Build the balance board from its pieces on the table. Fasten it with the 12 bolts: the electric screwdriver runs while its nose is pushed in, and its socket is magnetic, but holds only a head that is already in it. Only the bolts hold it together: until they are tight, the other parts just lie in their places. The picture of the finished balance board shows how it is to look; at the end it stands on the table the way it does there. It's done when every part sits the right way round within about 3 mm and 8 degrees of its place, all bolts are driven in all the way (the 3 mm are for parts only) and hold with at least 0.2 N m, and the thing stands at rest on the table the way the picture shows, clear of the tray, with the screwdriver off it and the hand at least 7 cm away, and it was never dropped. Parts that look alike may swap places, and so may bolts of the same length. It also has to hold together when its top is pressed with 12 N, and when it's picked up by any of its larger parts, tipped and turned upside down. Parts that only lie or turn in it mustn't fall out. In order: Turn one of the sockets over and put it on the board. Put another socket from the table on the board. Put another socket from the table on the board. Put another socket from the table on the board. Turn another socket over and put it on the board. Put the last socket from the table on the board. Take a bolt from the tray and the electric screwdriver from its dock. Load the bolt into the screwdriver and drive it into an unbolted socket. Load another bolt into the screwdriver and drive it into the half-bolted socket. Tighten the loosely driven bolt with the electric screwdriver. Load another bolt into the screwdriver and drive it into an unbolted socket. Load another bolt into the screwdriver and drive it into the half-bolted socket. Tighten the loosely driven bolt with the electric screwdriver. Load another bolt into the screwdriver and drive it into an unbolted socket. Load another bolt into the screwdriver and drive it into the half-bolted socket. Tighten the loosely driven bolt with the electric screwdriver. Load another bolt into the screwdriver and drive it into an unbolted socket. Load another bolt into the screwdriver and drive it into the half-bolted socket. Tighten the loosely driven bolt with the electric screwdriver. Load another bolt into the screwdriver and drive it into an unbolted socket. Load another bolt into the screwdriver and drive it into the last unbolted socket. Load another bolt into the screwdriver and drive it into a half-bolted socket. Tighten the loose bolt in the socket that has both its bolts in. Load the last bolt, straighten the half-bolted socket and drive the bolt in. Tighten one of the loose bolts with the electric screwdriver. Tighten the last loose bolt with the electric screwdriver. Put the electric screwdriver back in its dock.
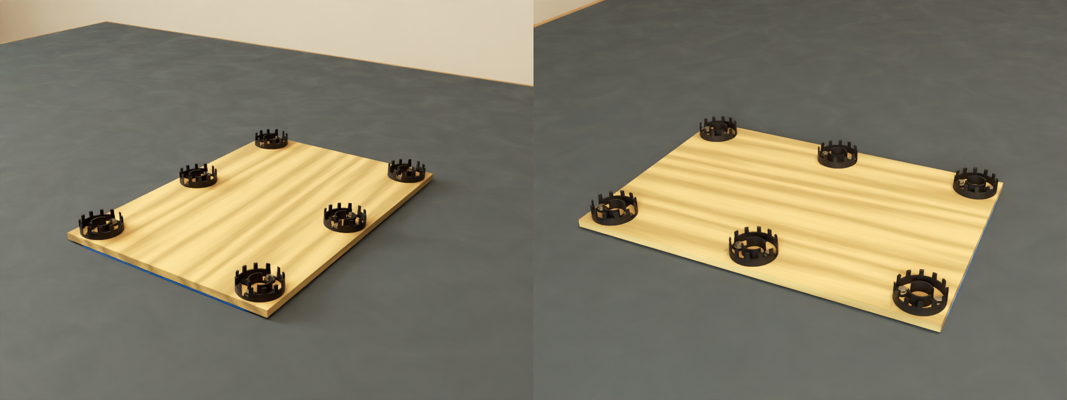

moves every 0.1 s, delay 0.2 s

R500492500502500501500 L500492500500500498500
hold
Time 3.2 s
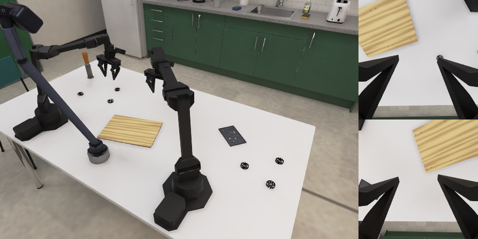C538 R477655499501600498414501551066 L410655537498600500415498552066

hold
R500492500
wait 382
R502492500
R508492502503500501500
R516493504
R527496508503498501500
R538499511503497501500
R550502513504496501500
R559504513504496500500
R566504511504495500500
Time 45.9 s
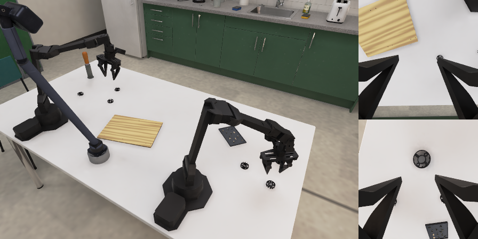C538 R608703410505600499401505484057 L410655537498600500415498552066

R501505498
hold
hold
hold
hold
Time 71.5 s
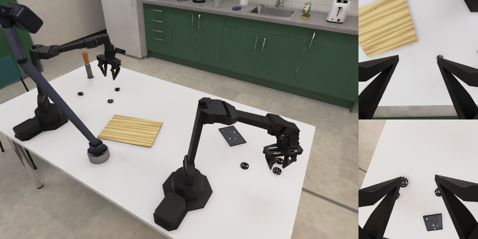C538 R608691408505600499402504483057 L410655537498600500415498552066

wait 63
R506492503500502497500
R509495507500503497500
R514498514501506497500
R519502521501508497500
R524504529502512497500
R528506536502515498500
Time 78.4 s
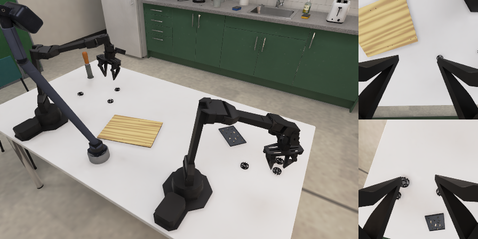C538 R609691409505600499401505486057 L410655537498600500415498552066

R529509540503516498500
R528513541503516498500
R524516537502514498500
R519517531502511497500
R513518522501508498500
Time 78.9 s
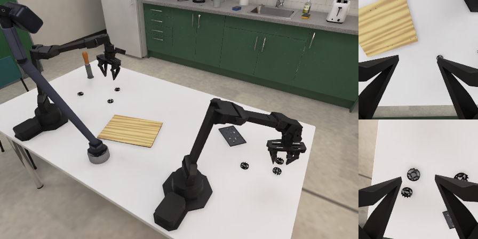C538 R618697422505600500401504509057 L410655537498600500415498552066

R507518513
R504514507500502499500
R503509504
hold
hold
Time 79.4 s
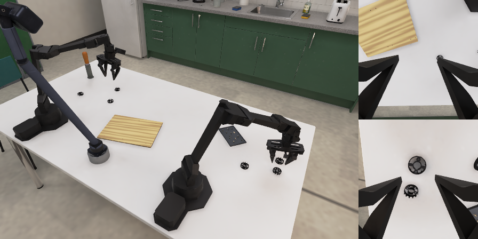C538 R621706428505600500402505518057 L410655537498600500415498552066

hold
hold
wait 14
R501497502501500499503
R502499499500500499500
R502501496500500499497
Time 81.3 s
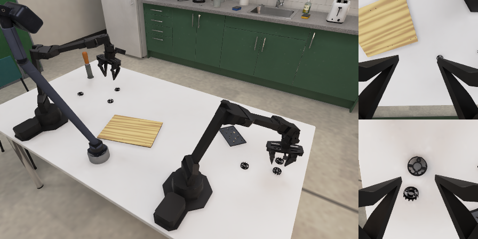C538 R621707428504600500402504518057 L410655537498600500415498552066

R502505492
R501508490500500498497
R502511489
R502511490
R502510492500499498500
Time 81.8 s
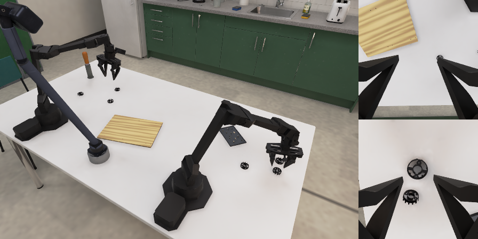C538 R621711426505600500402505518052 L410655537498600500415498552066

R501508494
hold
R502501497500500499503
R502499498
R502498498500500499468
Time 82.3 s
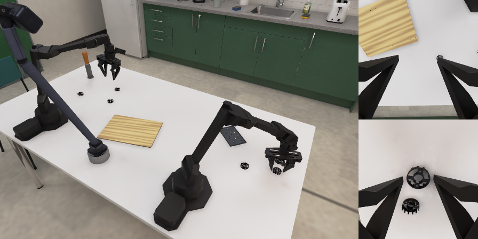C538 R621715425505600500402505517052 L410655537498600500415498552066

hold
hold
hold
hold
hold
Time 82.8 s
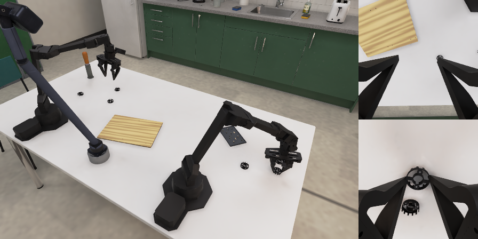C538 R621715425505600500402505517037 L410655537498600500415498552066

R502496498500500499490
R502496498500500499490
R502496498500500499490
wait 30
R503494499500500498500 L499493500500500497500
R506486499501500497500 L499493499499501497500
R508478502501500495500 L499494497497502496500
R506471507502499495500 L499497493494504495500
R503465515504498496500 L500500489490506494500
R499461528506496497500 L502501483487508492500
R491464541508493498500 L504502479484509490500
R482472554510490501500 L506503475482509488500
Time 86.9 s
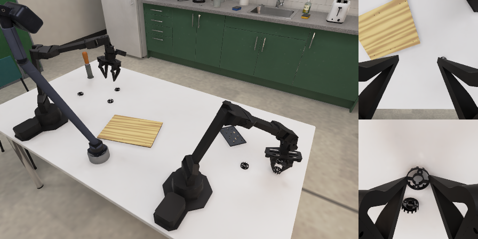C538 R620712426505600501402504517037 L410657535500600492417504556066

R474479562513488502500 L508503473480509487497
R468483565514487504500 L509501473479507486500
R464484567515487505500 L509499473479506485500
R461484568515487505500 L509497474479504484500
R459484568516487505500 L509495475480503483500
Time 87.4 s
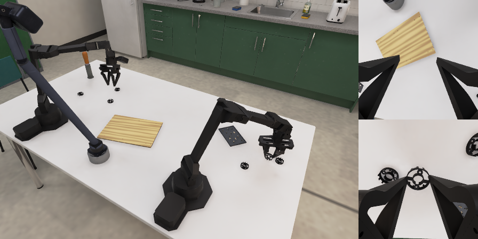C538 R611708445497599514400496505037 L414663525508594467427528562063

R456482566516487505500 L510492477480500482500
R454480563516487506500 L511490480481498482497
R452478560516488506500 L512487483481496481507
R451477559516487507500 L514486486482494481500
R449477557516487507500 L515485491482491481500
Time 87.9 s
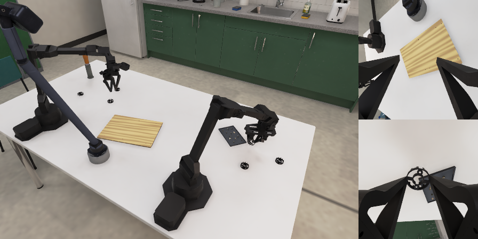C538 R596706468484594529402487488037 L417665516522580445436554554062

R447476555516487507500 L516485496483489481500
R444476552516487508500 L516484502485487482500
R442476550516488509500 L515484507486485482500
R439477548515488510500 L514485512487482483503
R437478546515488510500 L513488516489481485497
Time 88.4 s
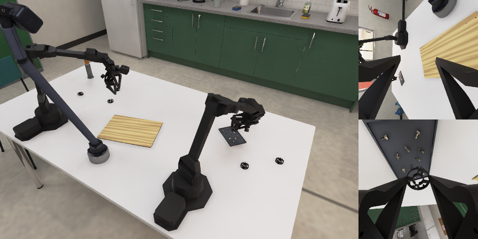C538 R576702489467585542407480469037 L423664512543559432446577533060

R435479543515488511500 L511491521490479486500
R434479540515488511500 L510494523492479488500
R434479537515488512500 L510499522493479491500
R433479535514489512500 L512502518494482494500
R432477532514489512500 L515502511496485495500
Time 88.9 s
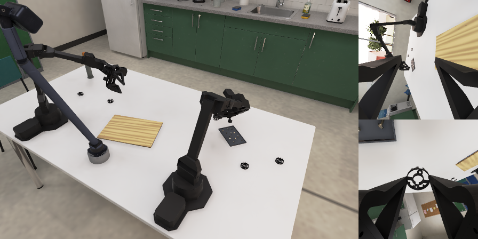C538 R550696507447569550418474448037 L429665519569539439456590506057

R432476529514490513500 L518500504497489496503
R432476525515490513500 L520499496498494497500
R432476522515490513500 L519497491499497497500
R431475519514491514500 L517495492500499497496
R429474517514491514500 L514491495501500496500
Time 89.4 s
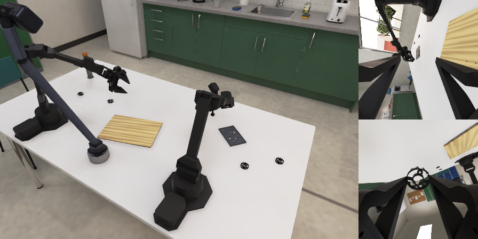C538 R527689518432551552430473434037 L434668523580533450459591495060

R428471514514492515500 L510491497
R428470512514493515500
R429469509513494516500
R429471506513494516500
R429473502513495516500
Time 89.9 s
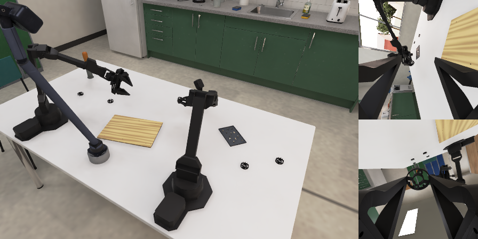C538 R498680525417526550444475421037 L438669521580533451459591494056

R428475499512496516500
R428476496512498517500
R428477494511499517500
R430479490510500517500
R434481488508502516500
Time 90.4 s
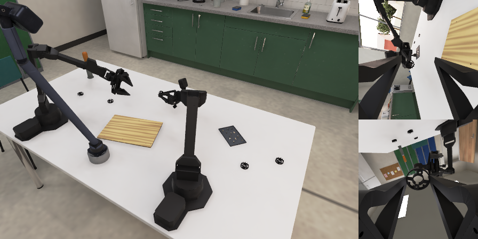C538 R473673526412504547453477415037 L438669521580533451459591494056

R443485487507503513500
R453489489505504511500
R467492491504503508500
R479493494502503506500
R489494496502502504500
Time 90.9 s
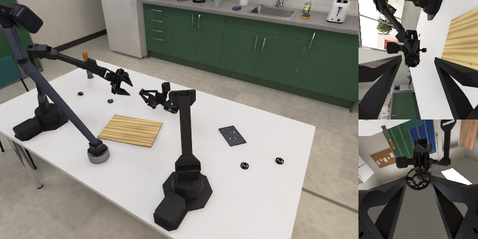C538 R448668521414483548456478413037 L438669521580533451459591494056

hold
hold
hold
hold
hold
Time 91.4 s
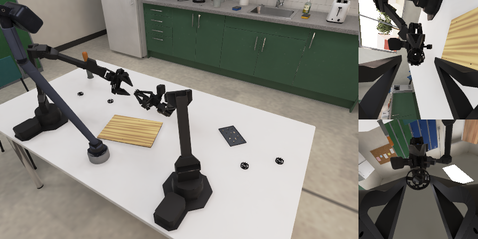C538 R443668520416478550455477414037 L438669521580533451459591495056

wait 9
L504489499
hold
hold
hold
hold
hold
hold
hold
hold
L504489499
hold
hold
hold
hold
hold
hold
hold
hold
L505489499
L508489499501500496503
L511489498
L515490497501499495497
L517491496
L518491496501499495496
